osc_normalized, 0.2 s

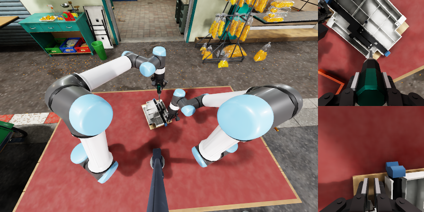R 317 -121 34, -23 20 -95, -28 92 26, 9. L 506 -45 240, -3 1 -100, 50 87 -1, 33. Camera -89 -5 852, 56 -4 -83, -6 -100 0

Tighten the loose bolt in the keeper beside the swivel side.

[0.000, 0.000, 0.000, 0.000, 0.000, 0.000, 0.77, 0.000, 0.000, 0.000, 0.000, 0.000, 0.000, 0.99]
